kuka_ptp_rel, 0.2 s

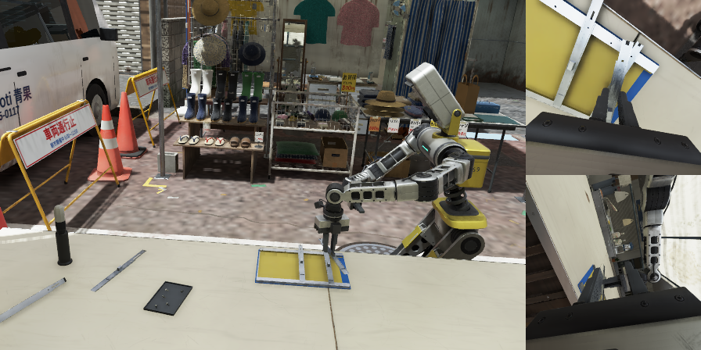R joints 43 7 -63 82 -60 37 -167, 387 211 911, -12 99 1, 2 0 100, 40. L joints 88 53 -98 60 -86 81 -65, 528 432 833, 0 0 -100, -95 -30 0, 18. Torso joints 346. Base. Camera 731 1838 1608, 3 -94 -34, -100 -5 5

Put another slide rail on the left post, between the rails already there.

L: PTP_REL {A1 -1.42, A2 -4.35, A3 0.67, A4 -6.70, A5 0.47, A6 -0.35, A7 -12.93}
L: GRIP(1.2)
